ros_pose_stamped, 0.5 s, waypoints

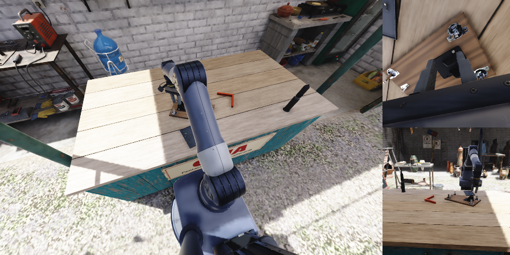R 634 29 864, -18 -7 -98, 73 66 -18, 36. Base. Camera 10 131 1469, 54 -18 -82, -31 -95 0
pose: {position: {x: 0.6337, y: 0.0290, z: 0.8639}, orientation: {x: -0.407, y: -0.908, z: 0.067, w: 0.067}}
gripper: {position: 0.0360}
base: {forward: 0.0000, left: 0.0000, turn_left: 0.000}

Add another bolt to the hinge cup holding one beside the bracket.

pose: {position: {x: 0.5541, y: 0.0286, z: 0.8535}, orientation: {x: -0.209, y: -0.942, z: 0.048, w: 0.260}}
